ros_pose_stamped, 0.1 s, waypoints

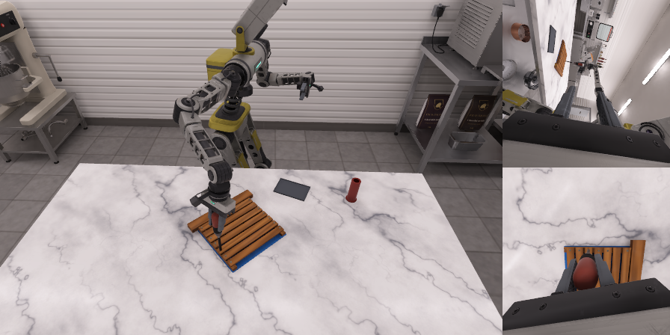R 198 -751 176, -7 -20 -98, -94 34 0, 32. L 309 142 238, 0 -100 1, 0 1 100, 40. Base. Camera 524 -1324 987, -25 72 -65, 95 32 -1
right_pose: {position: {x: 0.1982, y: -0.7506, z: 0.1758}, orientation: {x: 0.569, y: -0.815, z: 0.062, w: 0.084}}
right_gripper: {position: 0.0318}
left_pose: {position: {x: 0.3093, y: 0.1425, z: 0.2378}, orientation: {x: 0.704, y: -0.001, z: 0.000, w: 0.711}}
left_gripper: {position: 0.0403}
base: {forward: 0.0000, left: 0.0000, turn_left: 0.000}

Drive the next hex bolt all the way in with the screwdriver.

right_pose: {position: {x: 0.1982, y: -0.7506, z: 0.1808}, orientation: {x: 0.573, y: -0.813, z: 0.060, w: 0.086}}
right_gripper: {position: 0.0000}
left_pose: {position: {x: 0.3088, y: 0.1418, z: 0.2380}, orientation: {x: 0.704, y: -0.001, z: 0.000, w: 0.710}}
base: {forward: 0.0002, left: 0.0000, turn_left: 0.000}
